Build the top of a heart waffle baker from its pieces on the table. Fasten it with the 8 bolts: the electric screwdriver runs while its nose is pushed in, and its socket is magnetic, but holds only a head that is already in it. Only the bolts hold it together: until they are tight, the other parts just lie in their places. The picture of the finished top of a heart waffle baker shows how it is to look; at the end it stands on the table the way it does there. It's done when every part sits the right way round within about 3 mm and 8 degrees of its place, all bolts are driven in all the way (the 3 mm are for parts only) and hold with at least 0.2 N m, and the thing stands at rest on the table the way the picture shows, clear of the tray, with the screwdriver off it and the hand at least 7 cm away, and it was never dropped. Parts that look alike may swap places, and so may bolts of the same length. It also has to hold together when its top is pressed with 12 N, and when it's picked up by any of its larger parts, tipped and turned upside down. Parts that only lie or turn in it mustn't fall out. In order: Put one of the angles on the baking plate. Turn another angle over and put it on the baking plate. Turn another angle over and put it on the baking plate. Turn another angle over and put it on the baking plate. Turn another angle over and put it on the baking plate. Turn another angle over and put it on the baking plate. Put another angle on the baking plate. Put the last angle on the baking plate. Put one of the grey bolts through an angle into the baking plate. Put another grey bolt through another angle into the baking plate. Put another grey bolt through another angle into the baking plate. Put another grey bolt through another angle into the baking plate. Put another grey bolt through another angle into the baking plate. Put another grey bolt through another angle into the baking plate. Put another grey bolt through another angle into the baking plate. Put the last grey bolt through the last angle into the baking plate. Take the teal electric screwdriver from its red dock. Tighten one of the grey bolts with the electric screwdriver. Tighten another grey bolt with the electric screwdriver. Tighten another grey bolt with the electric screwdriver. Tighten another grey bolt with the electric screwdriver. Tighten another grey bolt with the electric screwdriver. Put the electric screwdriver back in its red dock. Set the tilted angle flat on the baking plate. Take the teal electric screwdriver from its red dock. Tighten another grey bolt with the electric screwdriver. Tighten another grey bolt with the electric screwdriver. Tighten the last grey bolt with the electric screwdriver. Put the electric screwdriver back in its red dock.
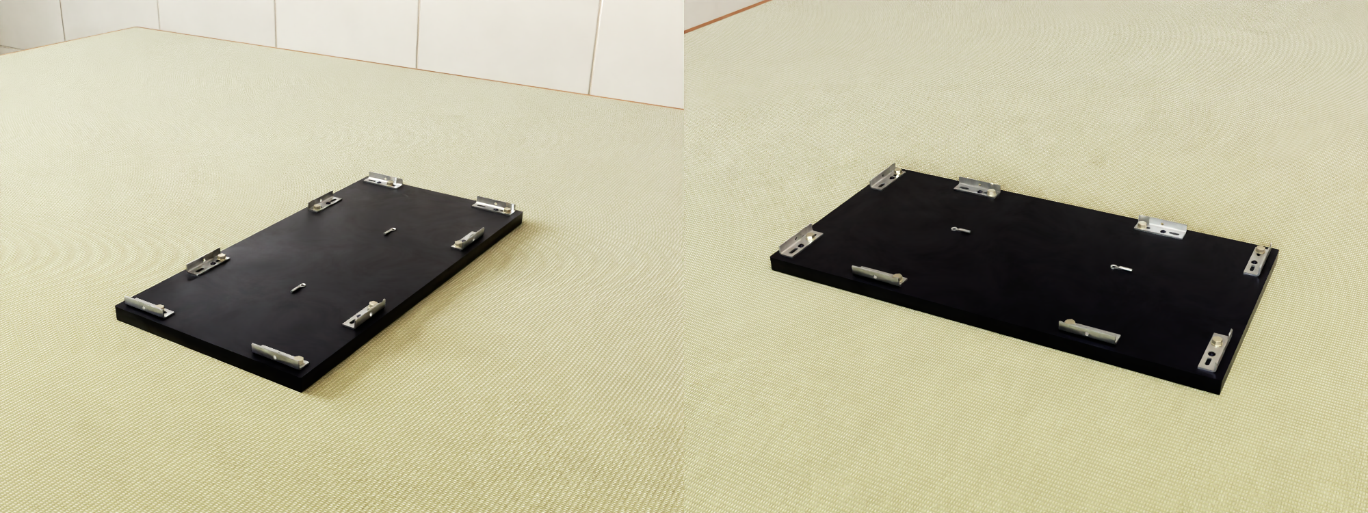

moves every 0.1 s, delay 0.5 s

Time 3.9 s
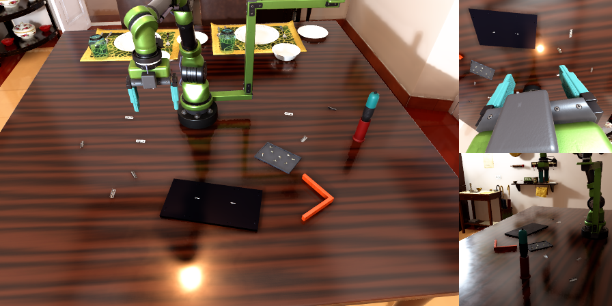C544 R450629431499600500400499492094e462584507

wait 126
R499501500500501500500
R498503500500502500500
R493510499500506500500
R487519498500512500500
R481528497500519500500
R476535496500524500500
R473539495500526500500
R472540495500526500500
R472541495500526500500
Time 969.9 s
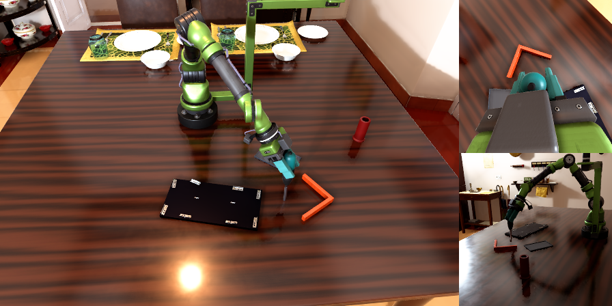C544 R547678417555579474458500409040e471595484

hold
hold
hold
hold
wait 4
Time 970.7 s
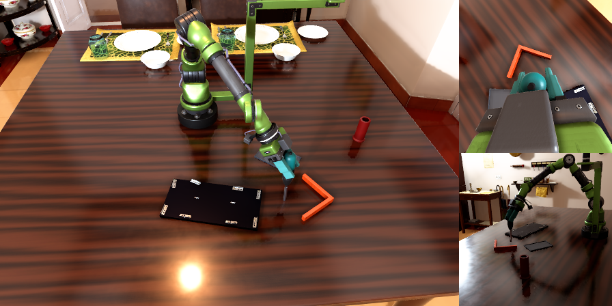C544 R547678417555579474458500409040e471595484

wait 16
R500498500
R501496500
R501489499
R501481500
R504475503
R509472507
R516471514499499500500
R525471523500498500500
R531472529500497500500
R535472532500497500500
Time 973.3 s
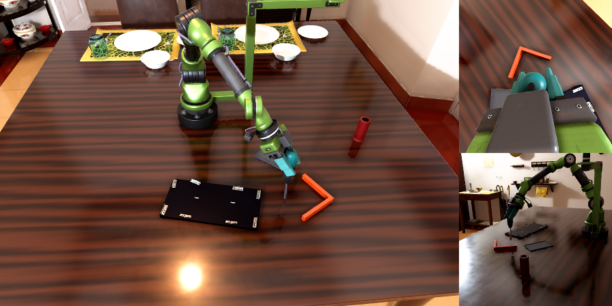C544 R547674417555579474458500409040e471594486

R537472533500497501500
R537473534500497501500
R537480534500497500500
R537488534500497500500
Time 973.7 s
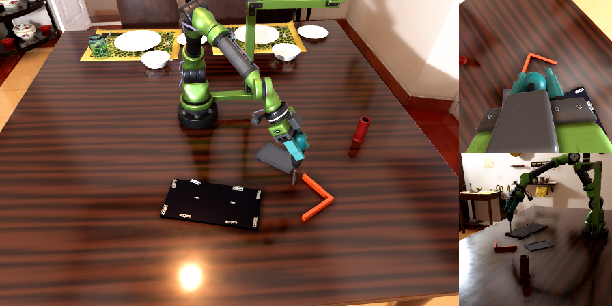C544 R554661423555579475459500409040e474590493

R537494535501497500500
R537497535501497500500
R537499534500496500500
R538498533500496500500
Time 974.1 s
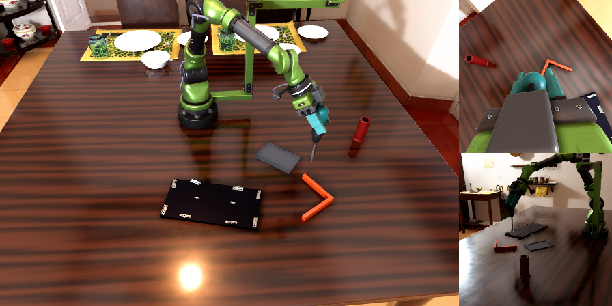C544 R568651436555580477463499407040e480588500

R538498532500497500500
R538498533500497500500
R537499533500497500500
R537500533500497501500
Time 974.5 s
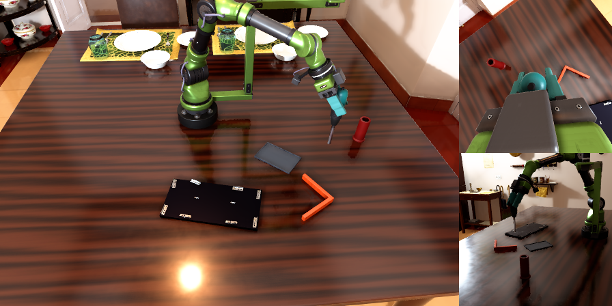C544 R585646451556580480467500406040e487589502

R537500534500497501500
R536499535500497500500e530520504
R533499532500497500500e528522501
R528500525e525523501
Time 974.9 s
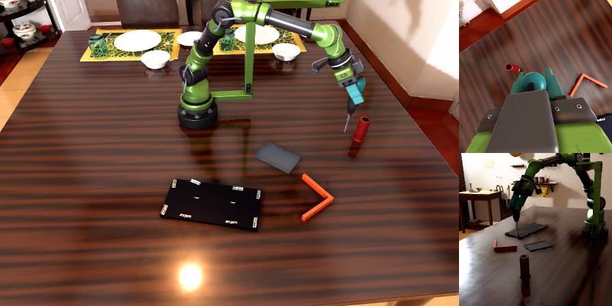C544 R604646468556581483472499404040e498593503

R520500517500499499500
R510499509500499499500
R504500504e504506497
R501502502
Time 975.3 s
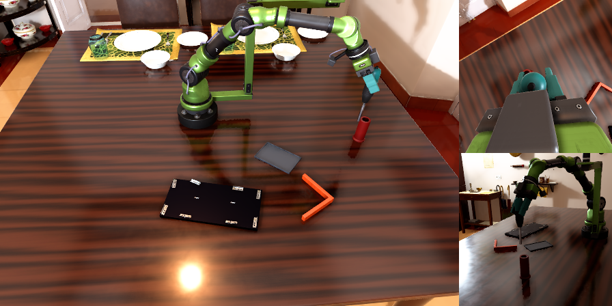C544 R621646483556582486477499403040e512601506

R500508500
R499515500e498502492
R499522499
R499525500
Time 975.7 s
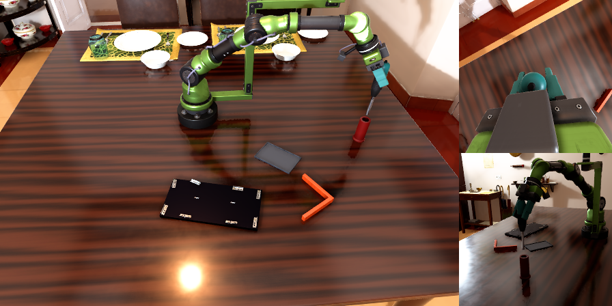C544 R630647491556582487479499402040e520609507

R500527500
R500528500
R500528500
R499525500
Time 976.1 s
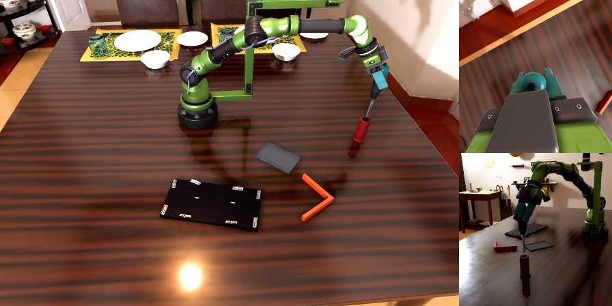C544 R630651492556582487479499402040e520610504

R499519500
R500510500
R500504500
R500501500
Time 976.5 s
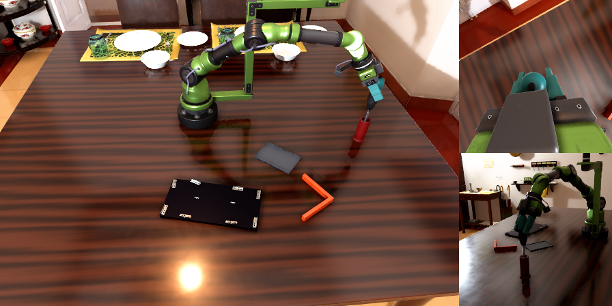C544 R630663492557581487479499402040e520611501

hold
hold
hold
R500499500
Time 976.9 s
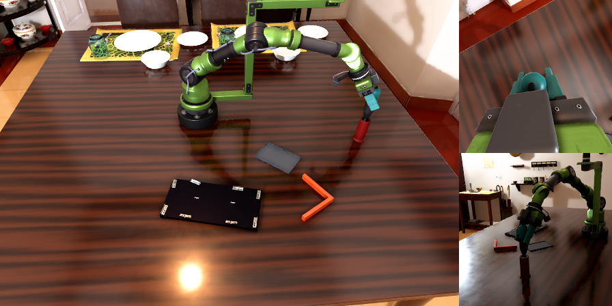C544 R630672492556582487479499402040e521612500

R501501500
R501503500
R501505500
R500505500
R500505500
R499504500
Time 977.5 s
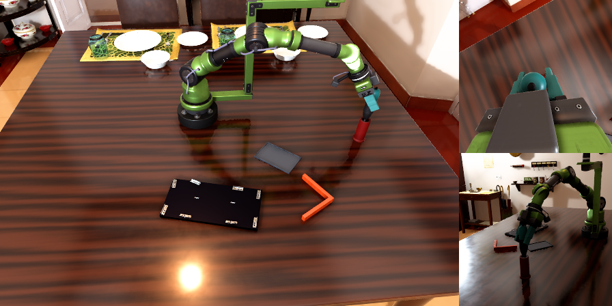C544 R630673492556582487479499402040e521613500

R499502500
R499501499
R500501499500500501500
R499502499
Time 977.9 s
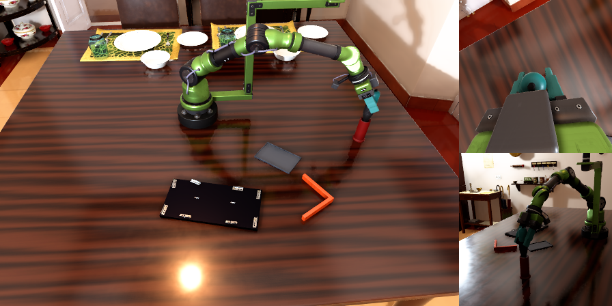C544 R631675492556582487479499402040e521614500

R499502499
R499502499
R499503499
R499504499
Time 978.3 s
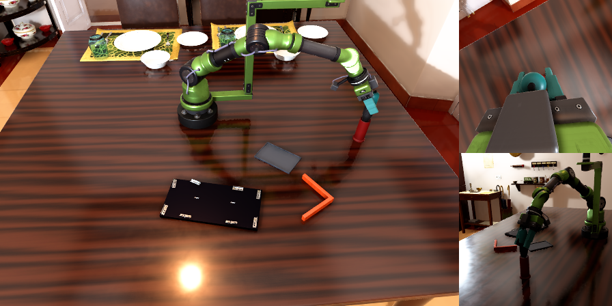C544 R631676492557581488479500402040e521614500

R499499500500500500500
R499499499
hold
hold
hold
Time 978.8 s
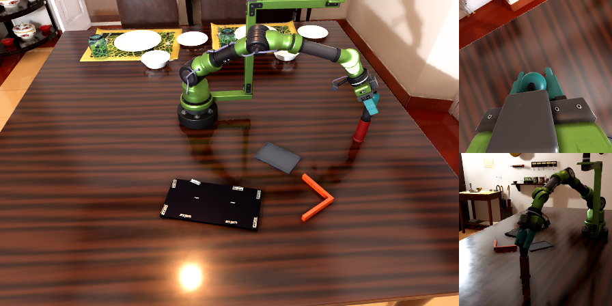C544 R631677492556582488479500402040e522614500

hold
hold
R499500499499500501532
hold
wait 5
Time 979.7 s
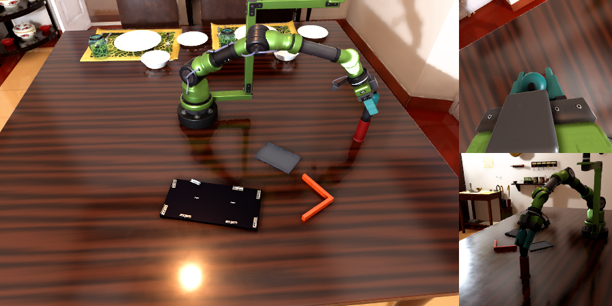C544 R631677492557582488480500402040e522614500

hold
hold
hold
hold
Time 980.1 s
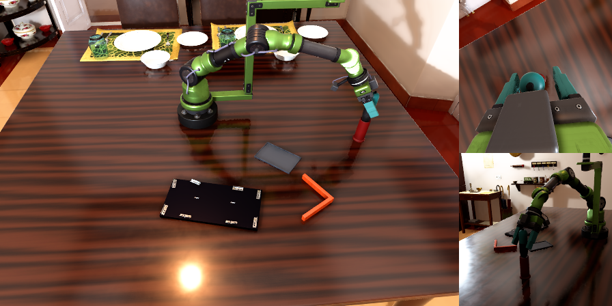C544 R630677491556582488479500402070e522614500

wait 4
R498498501
R495493501
R491486501
R487481502
R484477504
R483476504
R483475504
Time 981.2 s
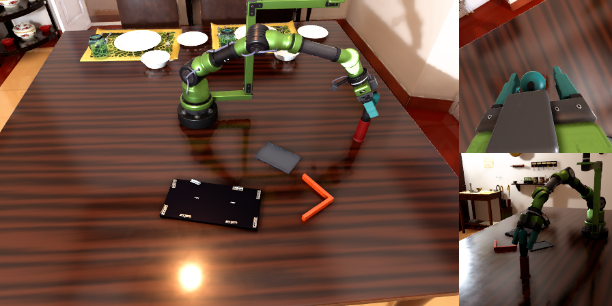C544 R630677492556582488479499402072e521614500

R484476504
R485478504
R488482503
R493488502
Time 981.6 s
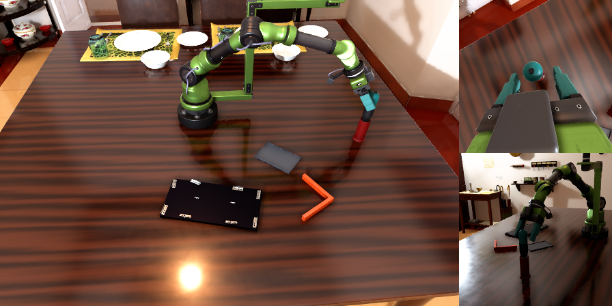C544 R625668493556582488479499402072e516607500

R497494500
hold
hold
R500500500
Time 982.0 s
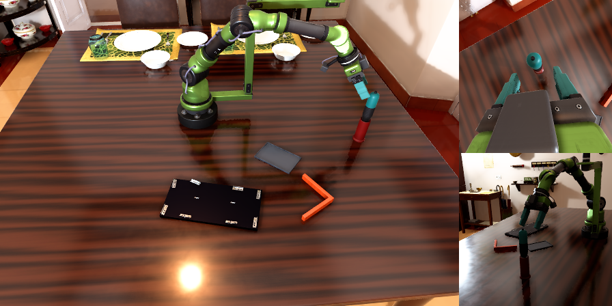C544 R617658495556582488479499402072e508600502

hold
hold
hold
hold
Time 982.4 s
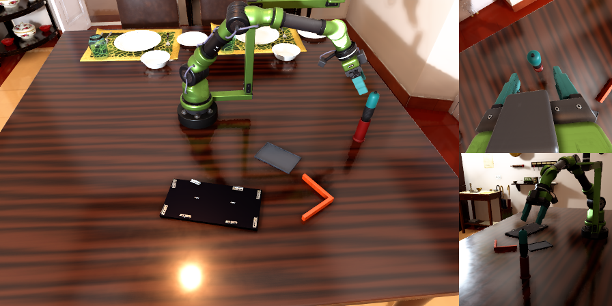C544 R615654495556582488479499402072e506598503

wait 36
R498500500500500500495
R496501499500499501500
R490504496501497503500
R480508493501493505495
R469511488501490507500
R460514484501488509500
R456515482501486511500
R455516481500485511500
R454517480499485511500e478499485
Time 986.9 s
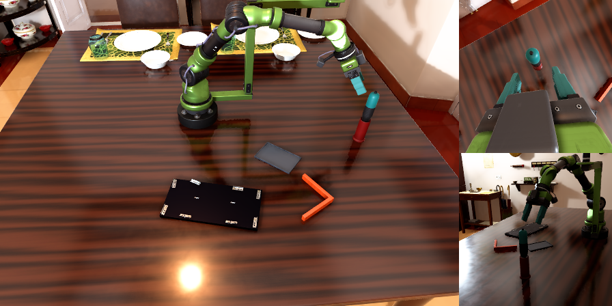C544 R613655494555583489481500402067e504597502

R454516479499485511503
R453516479499485511500
R452516481498485511500
R452516481497485510496
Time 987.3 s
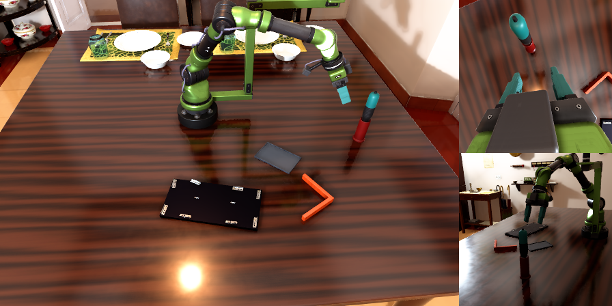C544 R599660489546589498496499400062e495595496

R453516479496485510500
R453516478496485510500
R453516478495485510505
R454516478495486509500
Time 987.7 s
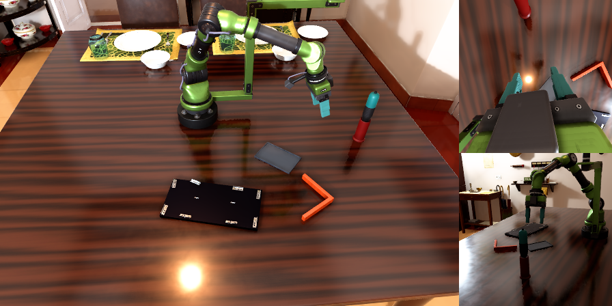C544 R579667479531595505520499402062e485594491

R455515479495486508500
R455515479496485505500
R455515479498485503500
R455514479499485502500e477500499
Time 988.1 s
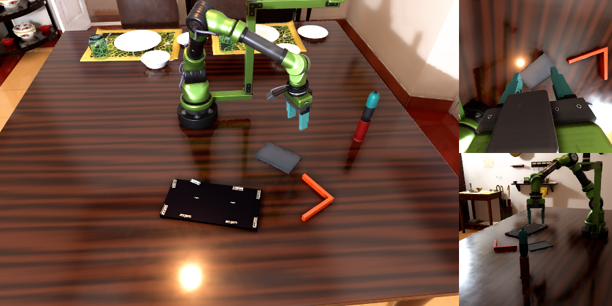C544 R555675470513599506544500410060e478593490

R456513479500485501500
R456513480500486500500
R456515480500486500500
R456516479500485500500
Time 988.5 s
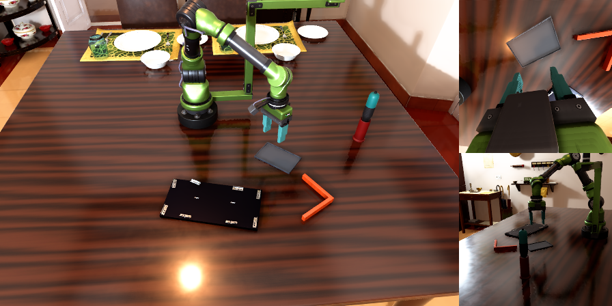C544 R537681461502600501561499421060e471591492

R457516479500485500500
R457516479499485501500
R456516478499485501500
R457515478500486500500
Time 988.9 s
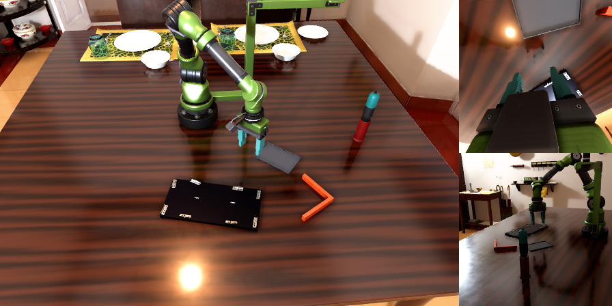C544 R514688451500600500579500439060e461591491

R458513480500487500500
R465513483500489500500
R476514488500492501500
R487513494499495501500
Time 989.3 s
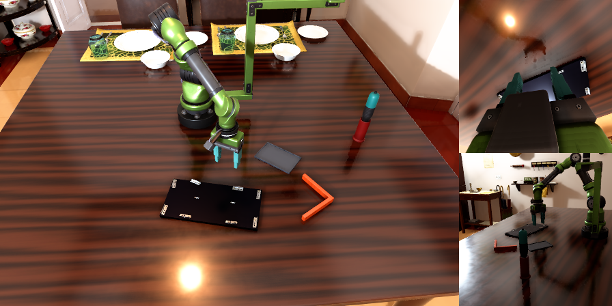C544 R495695441500600500591500459060e451594489

R494510498
R498505499
R501502500500500500500
hold
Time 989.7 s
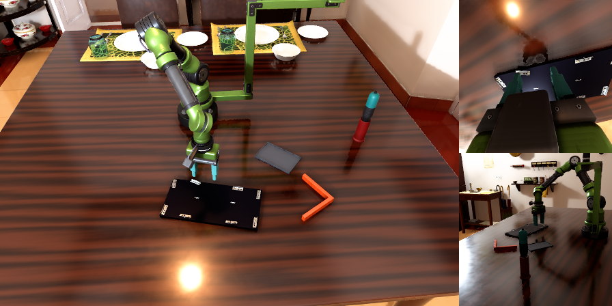C544 R477702433500600500598500478060e441599485

hold
hold
hold
hold
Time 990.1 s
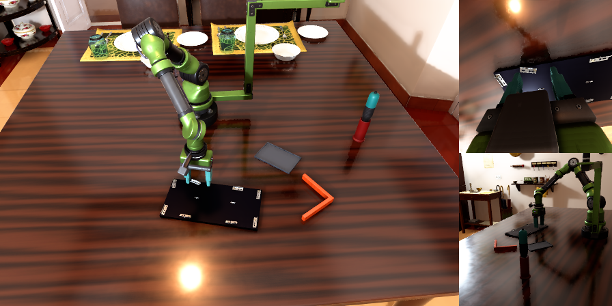C544 R473706431500600499599500483060e439601483

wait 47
R500498500
R500496500
R500490500500501500500
R500483500500503500500
R500481500500509500500
R500484500500518500500
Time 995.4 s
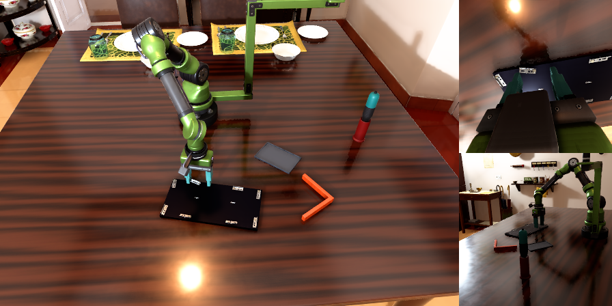C544 R473706431500600499599500483060e439602483

R500489500500525500500e504494506
R499495502501531500500
R499499502500534500500
R500500501500535500500
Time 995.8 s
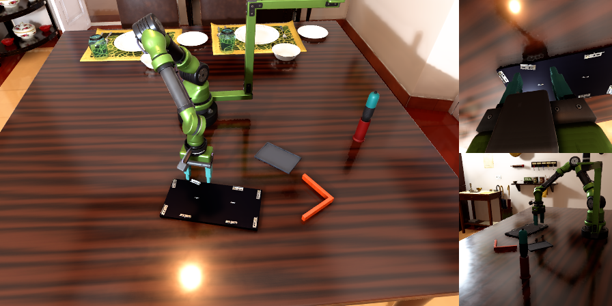C544 R473702431500600499598500481060e440599486

R500500501500536500500
R500500501500535500500
R500500502500535500500
R499500502500536500500
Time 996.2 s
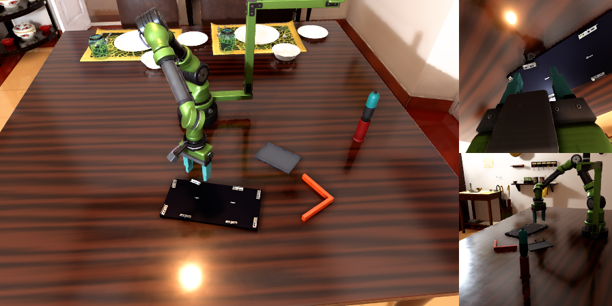C544 R473697431500600500585500447060e442596489

R499500501500535500500
R499500501500535500500
R499500502500536500500
R499500502500535500500
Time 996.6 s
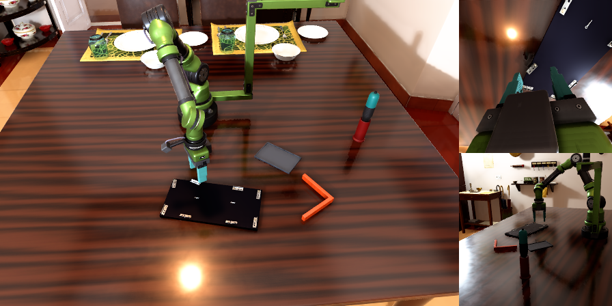C544 R473697432500600500545500411060e446594490

R500500501500535500500
R500500501500536500500
R499500501500535500500
R499500501500535500500e503499501
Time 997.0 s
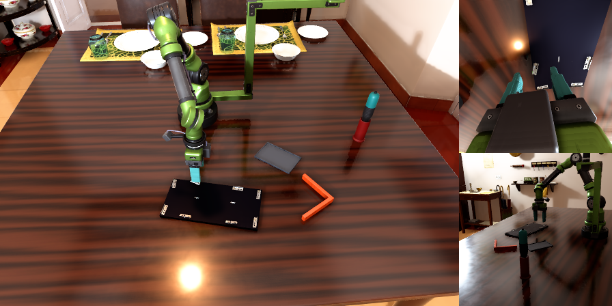C544 R473697433500600500484500401060e450593491

R500500501500535500500
R499500501500535500500
R499500501500532500500
R499500500500526500500
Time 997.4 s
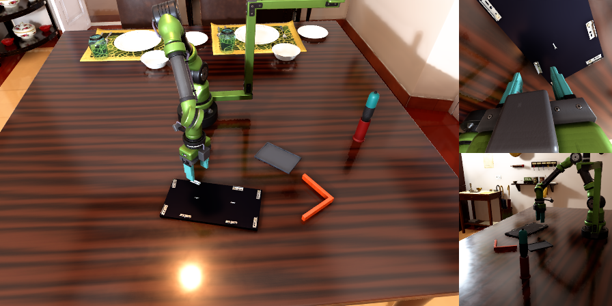C544 R472697433500600500435499424060e454591492

R500500500500518500500
R500500500500510500500
R500500501500505500500
hold
